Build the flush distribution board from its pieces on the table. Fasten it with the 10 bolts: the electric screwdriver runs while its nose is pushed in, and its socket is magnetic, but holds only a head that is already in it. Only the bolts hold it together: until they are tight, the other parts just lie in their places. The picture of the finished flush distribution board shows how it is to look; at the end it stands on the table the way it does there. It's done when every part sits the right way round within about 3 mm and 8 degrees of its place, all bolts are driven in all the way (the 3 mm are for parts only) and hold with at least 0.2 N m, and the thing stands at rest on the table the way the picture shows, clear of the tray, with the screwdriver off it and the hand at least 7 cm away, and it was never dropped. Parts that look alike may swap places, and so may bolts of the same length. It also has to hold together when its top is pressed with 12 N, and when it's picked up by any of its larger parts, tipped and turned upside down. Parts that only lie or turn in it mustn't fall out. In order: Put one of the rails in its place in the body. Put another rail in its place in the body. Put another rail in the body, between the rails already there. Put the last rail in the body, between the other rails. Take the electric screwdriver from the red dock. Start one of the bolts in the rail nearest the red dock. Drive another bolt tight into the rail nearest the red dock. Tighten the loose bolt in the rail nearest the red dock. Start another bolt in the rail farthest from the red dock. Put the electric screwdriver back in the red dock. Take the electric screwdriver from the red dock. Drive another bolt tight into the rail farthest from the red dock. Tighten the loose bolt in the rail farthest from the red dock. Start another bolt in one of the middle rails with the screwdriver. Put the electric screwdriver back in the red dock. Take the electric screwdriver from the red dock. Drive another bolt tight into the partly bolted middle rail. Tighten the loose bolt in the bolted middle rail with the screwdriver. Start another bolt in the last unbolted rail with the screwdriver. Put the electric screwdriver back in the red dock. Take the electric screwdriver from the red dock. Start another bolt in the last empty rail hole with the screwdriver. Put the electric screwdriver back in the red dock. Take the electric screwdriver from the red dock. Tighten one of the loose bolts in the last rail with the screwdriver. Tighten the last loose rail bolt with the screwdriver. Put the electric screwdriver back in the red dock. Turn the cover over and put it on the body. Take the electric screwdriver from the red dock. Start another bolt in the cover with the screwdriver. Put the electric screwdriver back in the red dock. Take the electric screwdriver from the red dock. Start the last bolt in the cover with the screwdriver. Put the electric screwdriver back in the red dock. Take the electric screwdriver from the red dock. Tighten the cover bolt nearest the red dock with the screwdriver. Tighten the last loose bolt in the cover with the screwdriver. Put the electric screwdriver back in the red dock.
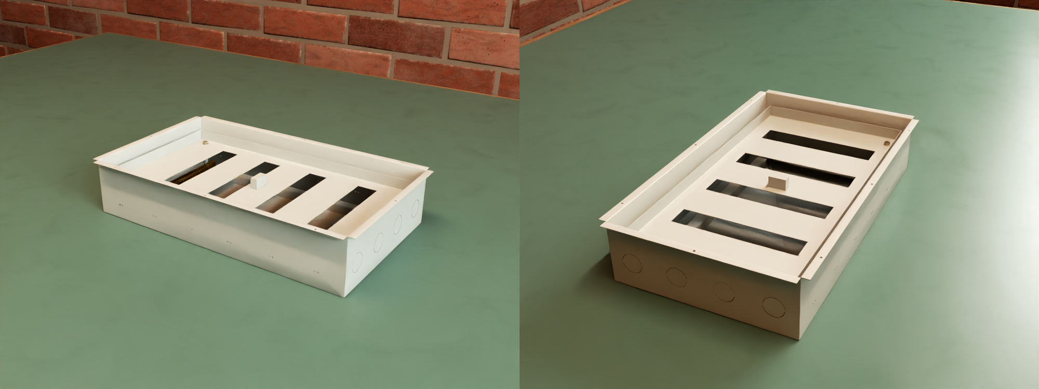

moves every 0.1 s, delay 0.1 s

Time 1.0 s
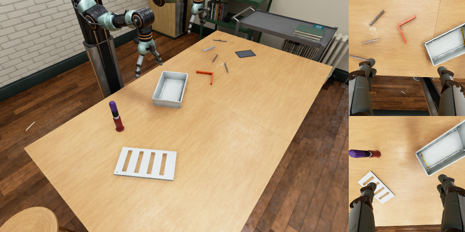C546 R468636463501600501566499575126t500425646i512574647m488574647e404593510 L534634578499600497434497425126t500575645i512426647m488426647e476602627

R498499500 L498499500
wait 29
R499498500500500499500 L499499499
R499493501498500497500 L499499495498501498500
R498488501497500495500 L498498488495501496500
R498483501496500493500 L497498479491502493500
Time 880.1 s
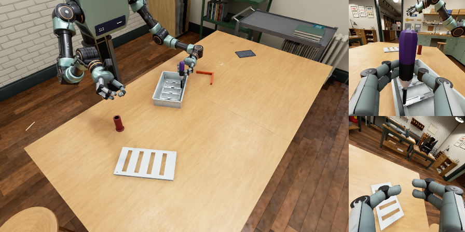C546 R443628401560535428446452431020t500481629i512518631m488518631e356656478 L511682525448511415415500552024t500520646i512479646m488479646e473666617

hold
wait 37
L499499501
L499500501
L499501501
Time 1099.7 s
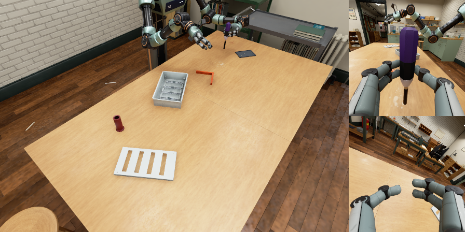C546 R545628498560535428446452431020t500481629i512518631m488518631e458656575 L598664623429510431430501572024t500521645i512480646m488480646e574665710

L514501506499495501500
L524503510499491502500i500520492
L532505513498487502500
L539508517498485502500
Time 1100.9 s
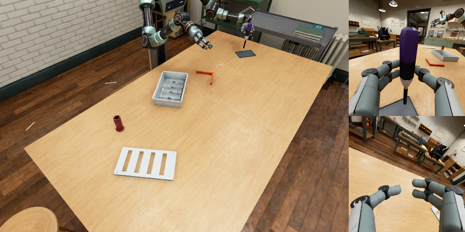C546 R545628498560535428446452431020t500481629i512518631m488518631e458656575 L645674645479506402402499521024t500521645i512480646m488480646e583659731

L527509521502489498500
L519510516501491499500
L511509511501494499500
L504507505
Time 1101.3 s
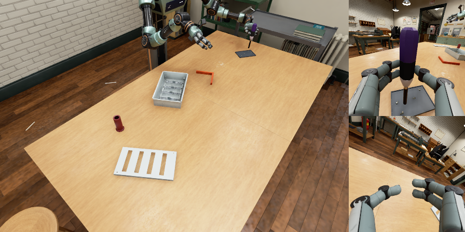C546 R545628498560535428446452431020t500481629i512518631m488518631e458656575 L657679653494509401400501506024t500521645i512480646m488480646e585656735

L501504501
L499501500
hold
hold
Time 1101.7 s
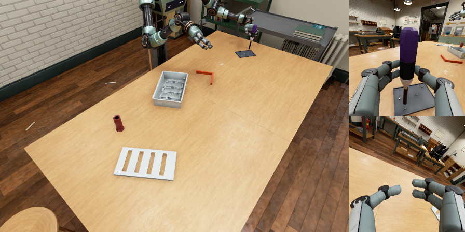C546 R545628498560535428446452431020t500481629i512518631m488518631e458656575 L658681654495509401400501505024t500521645i512480646m488480646e585656735

hold
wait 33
L499501501
L499504502
L498506503
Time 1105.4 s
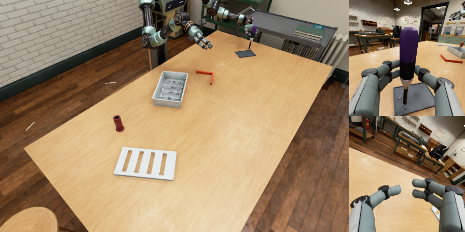C546 R545628498560535428446452431020t500481629i512518631m488518631e458656575 L658682654495509401400501505024t500521645i512480646m488480646e585656734

L498507503
L498506502
L498504501
L499502500
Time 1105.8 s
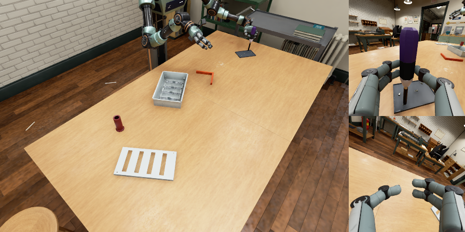C546 R545628498560535428446452431020t500481629i512518631m488518631e458656575 L658685655495509401400501505024t500521645i512480646m488480646e585656733

L499500500
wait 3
L499499501
hold
hold
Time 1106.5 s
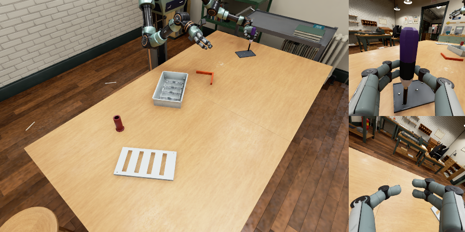C546 R545628498560535428446452431020t500481629i512518631m488518631e458656575 L658686655495509401400501505024t500521645i512480646m488480646e586656733

hold
hold
hold
hold
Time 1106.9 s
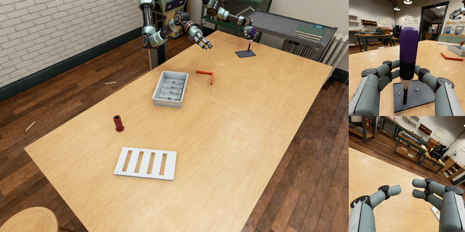C546 R545628498560535428446452431020t500481629i512518631m488518631e458656575 L658686655495509401400501505024t500521645i512480646m488480646e586656733

hold
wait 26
L499499501500499500500
L498499500500493500500
L497499500500487500500
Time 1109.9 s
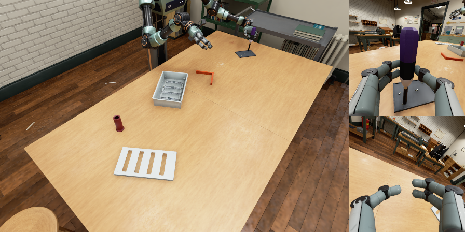C546 R545628498560535428446452431020t500481629i512518631m488518631e458656575 L658686655496509401400501504024t500521645i512480646m488480646e585656733

L495499501500483500500
L495499501499481500500
L497499500499484500500
L498499500500489500500
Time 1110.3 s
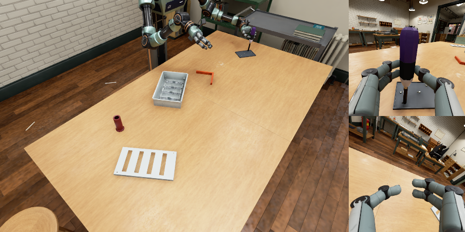C546 R545628498560535428446452431020t500481629i512518631m488518631e458656575 L657686655519509402402501481024t500521645i512480646m488480646e574662745

L498499500500494500500
L498498500
L499493500
L500487499i500519493
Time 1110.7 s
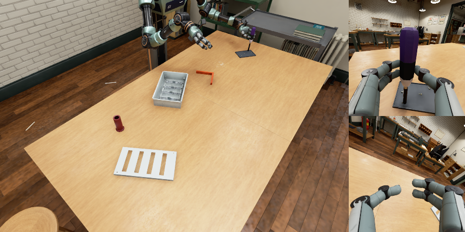C546 R545628498560535428446452431020t500481629i512518631m488518631e458656575 L657686655530509405405501470024t500521645i512480646m488480646e570664748

L500484498
L500485497
L500490498
hold
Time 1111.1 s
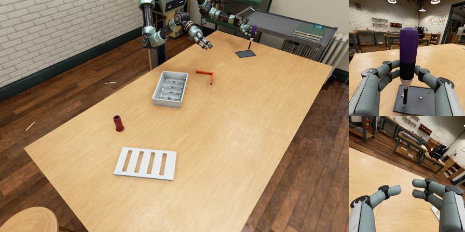C546 R545628498560535428446452431020t500481629i512518631m488518631e458656575 L657681654530509405405501470024t500521645i512480646m488480646e571662749

L499498501
hold
hold
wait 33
L498496498501502499500
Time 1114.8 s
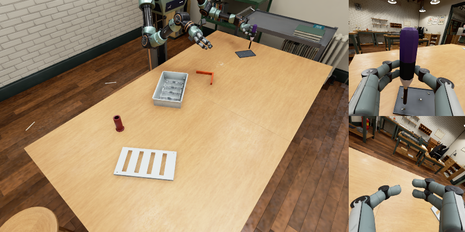C546 R545628498560535428446452431020t500481629i512518631m488518631e458656575 L657680654530509405404501470024t500521645i512480646m488480646e571662749

L497494494502504497500
L496493489504508495500
L493492485507512493500
L492491481510515492500
